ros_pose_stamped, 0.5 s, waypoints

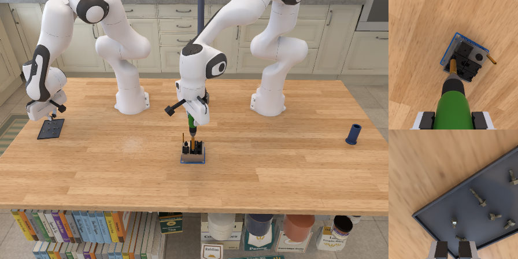R 221 -713 49, 0 4 -100, 91 -42 -1, 10. L 464 -24 216, 0 0 -100, -88 -47 0, 35. Camera 1416 6 894, -79 -2 -61, -2 100 0
right_pose: {position: {x: 0.2214, y: -0.7131, z: 0.0494}, orientation: {x: -0.842, y: -0.539, z: -0.014, w: 0.017}}
right_gripper: {position: 0.0104}
left_pose: {position: {x: 0.4642, y: -0.0245, z: 0.2161}, orientation: {x: -0.858, y: 0.513, z: 0.000, w: 0.001}}
left_gripper: {position: 0.0346}

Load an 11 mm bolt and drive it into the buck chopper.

right_pose: {position: {x: 0.2173, y: -0.7185, z: 0.0411}, orientation: {x: -0.842, y: -0.540, z: -0.002, w: 0.001}}
left_pose: {position: {x: 0.4644, y: -0.0244, z: 0.2169}, orientation: {x: -0.858, y: 0.513, z: 0.000, w: 0.001}}
left_gripper: {position: 0.0000}
